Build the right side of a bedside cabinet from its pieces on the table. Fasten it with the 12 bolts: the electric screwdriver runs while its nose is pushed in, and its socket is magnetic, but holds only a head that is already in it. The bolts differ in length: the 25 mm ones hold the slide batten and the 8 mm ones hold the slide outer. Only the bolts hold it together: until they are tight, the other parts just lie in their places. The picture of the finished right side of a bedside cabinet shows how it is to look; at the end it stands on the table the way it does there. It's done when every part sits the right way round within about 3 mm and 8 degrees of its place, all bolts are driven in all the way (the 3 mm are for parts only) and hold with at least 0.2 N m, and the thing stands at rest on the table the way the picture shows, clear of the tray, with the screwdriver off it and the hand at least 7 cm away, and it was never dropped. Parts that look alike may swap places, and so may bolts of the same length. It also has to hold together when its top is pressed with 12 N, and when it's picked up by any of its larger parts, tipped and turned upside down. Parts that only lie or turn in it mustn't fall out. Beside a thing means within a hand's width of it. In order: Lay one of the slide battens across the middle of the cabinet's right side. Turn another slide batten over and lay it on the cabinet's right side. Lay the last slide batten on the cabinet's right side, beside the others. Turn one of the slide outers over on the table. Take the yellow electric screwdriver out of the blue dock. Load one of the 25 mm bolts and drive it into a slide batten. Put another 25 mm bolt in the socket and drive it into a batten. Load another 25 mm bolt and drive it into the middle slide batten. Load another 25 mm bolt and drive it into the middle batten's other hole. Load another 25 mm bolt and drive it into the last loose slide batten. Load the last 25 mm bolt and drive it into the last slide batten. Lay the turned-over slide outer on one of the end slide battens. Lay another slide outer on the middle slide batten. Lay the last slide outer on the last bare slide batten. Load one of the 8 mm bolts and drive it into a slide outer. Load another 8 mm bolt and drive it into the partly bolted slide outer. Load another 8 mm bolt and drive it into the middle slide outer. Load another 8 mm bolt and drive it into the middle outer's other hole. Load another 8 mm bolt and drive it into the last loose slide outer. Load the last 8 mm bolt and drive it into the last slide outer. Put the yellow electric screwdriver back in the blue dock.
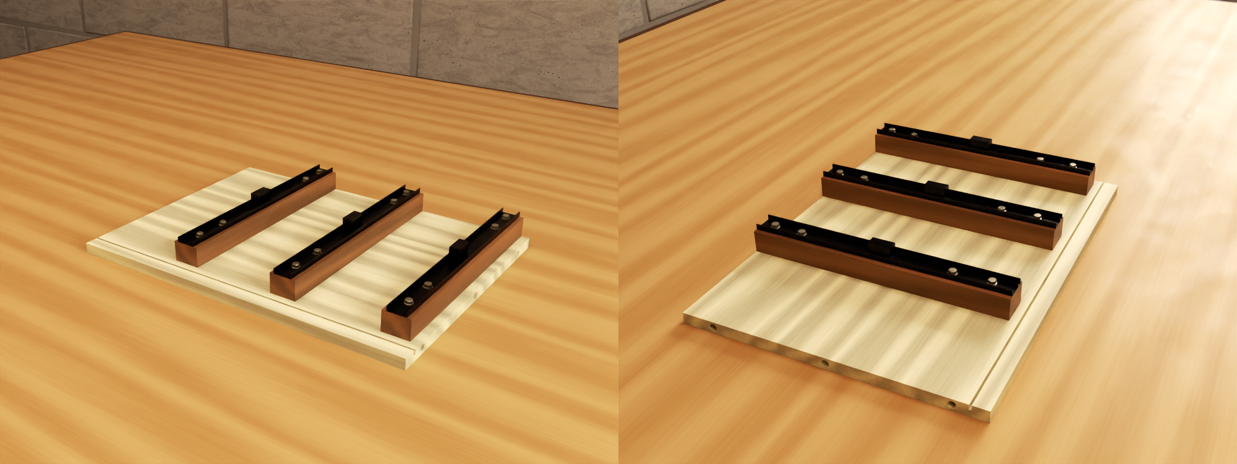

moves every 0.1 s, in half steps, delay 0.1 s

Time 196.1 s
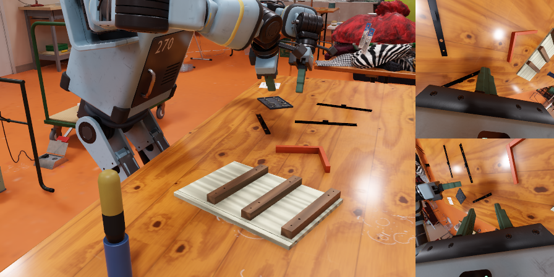C522 R540567519524576560481564426044e467512439 L568587561484590461466457416000e560536658

R470498449493498503500 L499468529508506495540
R461496432489498503500 L500472554512512491532
R454494421489496503500e434490479 L500488577518520490500
R450494413488496504500 L501502592522524487500e484476542
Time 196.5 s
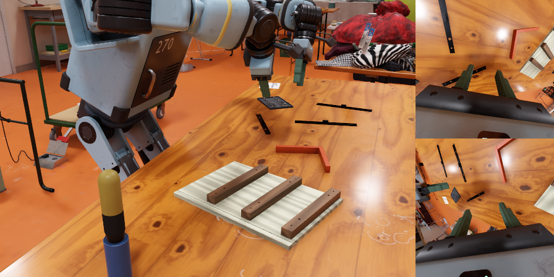C522 R534567508522580556481560422062e458512435 L568581567485593466461463416056e560532662

R445494409485496505500 L505508596524524484500
R445492409486494503500 L507508597524524484500
R444494410488494504500 L506510595524522487500
R447496410487496506500 L507506586522520487500
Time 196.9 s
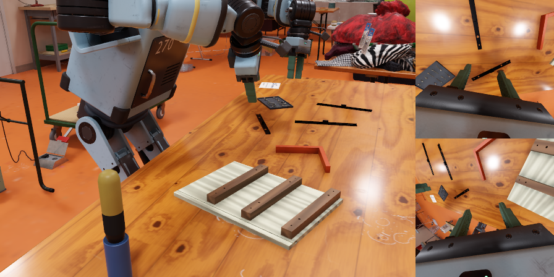C522 R523566489519585549482552416062e442511431 L569582588492598484443482420059e555528672

R447494410485496505500 L504504570518518490500
R446492407486496503500e436500501 L503504553514512492500
R446494407486496503500 L501504533508508495500
R446496407485496505500 L501502517504504498500
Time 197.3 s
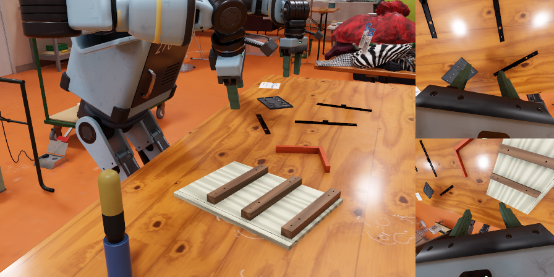C522 R511564469515590541483543411062e427513431 L570583604499600498432497427059e550526679

R445498409487496506500 L500502507503502499500
R448494408487496506500 L502498501
R449494406485496505500
R452494406486496503500
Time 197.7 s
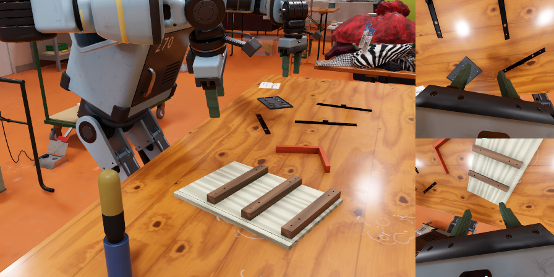C522 R498563447510594531485533407062e414515432 L570583606500600500430500428059e549525680

R449496406486496503500
R446496407485496505500
R448494408485496505500
R450494409486496503500
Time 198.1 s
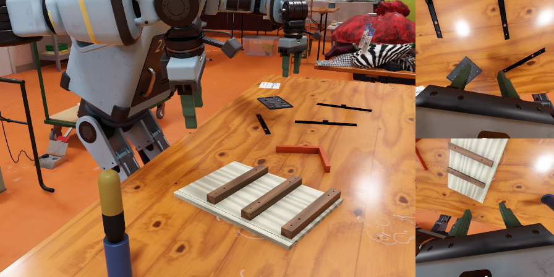C522 R488562429507597523487524404062e409516433 L570583606500600500430500428059e549525680

R450492409486496503500
R448490408485496505500
R448492408485496505500
R447494410485496505500
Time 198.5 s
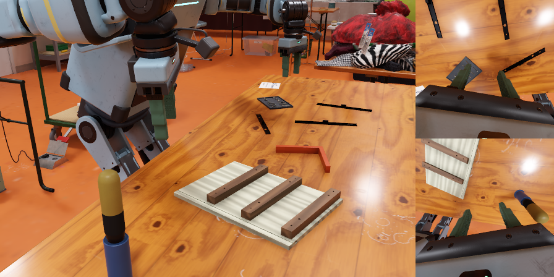C522 R476560409504599514489514402062e405517435 L570583606500600500430500428059e549525680

R447494410486496503500
R450492413488496504500
R459492429488498504500
R470494445491498504500
